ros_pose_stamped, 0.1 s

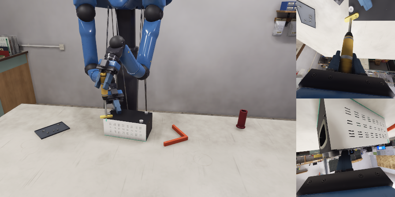R 534 89 114, 78 45 -44, -50 87 0, 0. L 595 29 267, 60 -22 -77, 34 94 0, 34. Base. Camera 1505 341 609, -91 -10 -39, -11 99 1
right_pose: {position: {x: 0.5335, y: 0.0888, z: 0.1142}, orientation: {x: -0.221, y: 0.820, z: 0.135, w: 0.511}}
right_gripper: {position: 0.0000}
left_pose: {position: {x: 0.5946, y: 0.0287, z: 0.2667}, orientation: {x: 0.165, y: 0.926, z: -0.058, w: 0.333}}
left_gripper: {position: 0.0341}
base: {forward: 0.0000, left: 0.0000, turn_left: 0.000}

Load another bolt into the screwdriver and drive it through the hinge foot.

right_pose: {position: {x: 0.5331, y: 0.0880, z: 0.1071}, orientation: {x: -0.222, y: 0.824, z: 0.133, w: 0.503}}
right_gripper: {position: 0.0002}
left_pose: {position: {x: 0.5973, y: 0.0284, z: 0.2653}, orientation: {x: 0.165, y: 0.926, z: -0.060, w: 0.333}}
left_gripper: {position: 0.0243}
base: {forward: 0.0000, left: 0.0001, turn_left: 0.000}
